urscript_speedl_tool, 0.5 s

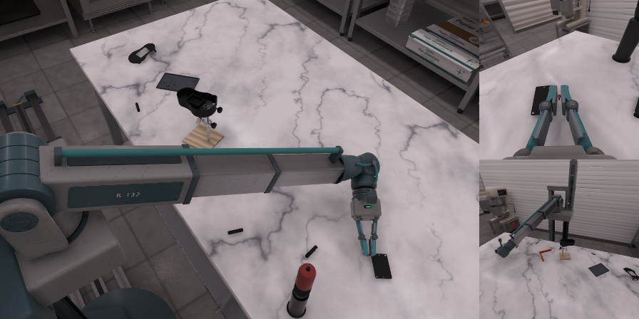R 335 924 476, -3 37 -93, -100 7 6, 6. Base. Camera 972, 0 76 65, 100 0 0

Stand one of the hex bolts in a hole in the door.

speedl(in_tool([-0.002, -0.026, 0.056, -0.08, 0.07, -0.09]), a=5)
rq_move(254)
set_base([0.000, 0.000, 0.000])
